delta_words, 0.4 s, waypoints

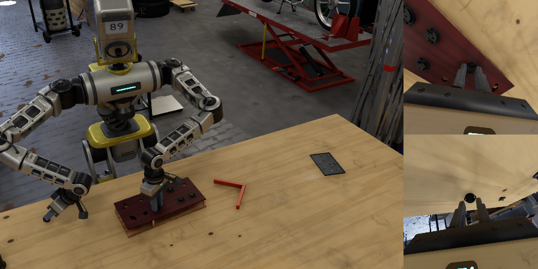R -541 997 995, -68 73 6, -27 -17 -95, 25. L -158 973 1016, 1 100 -1, -51 0 -86, 21. Base. Camera 1794, 0 55 84, 100 0 0

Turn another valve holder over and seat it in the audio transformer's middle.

R left 12 down 14 away 2 tipright 1 L down 2 close 6 B500500500
